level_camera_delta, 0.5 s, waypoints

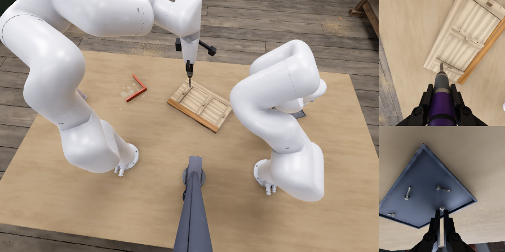R 504 754 467, 16 94 31, -89 0 47, 6. L 2 579 572, 0 100 0, -12 0 -99, 29. Camera 785, 0 91 41, 100 0 0

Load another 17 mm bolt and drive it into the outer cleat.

R500501500500500500502 L500502500500500500471
